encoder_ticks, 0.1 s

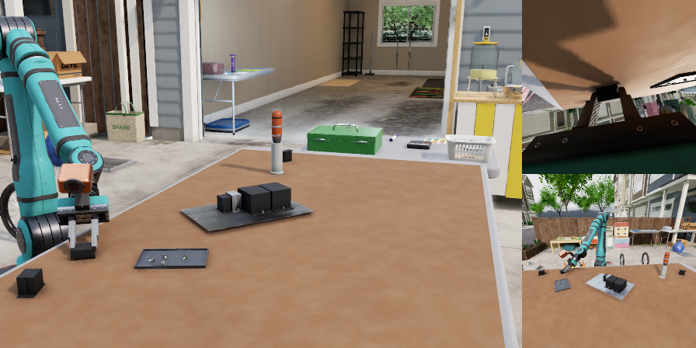R joints 35 -14 144 -91 21 107, 435 -360 20, 39 -71 -59, 88 48 0, 34. Camera 1116 -1372 475, -25 94 -25, 97 26 0
2446,1887,3683,1012,2288,3271,34

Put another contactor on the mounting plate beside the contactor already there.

2444,1876,3672,1070,2290,3209,24
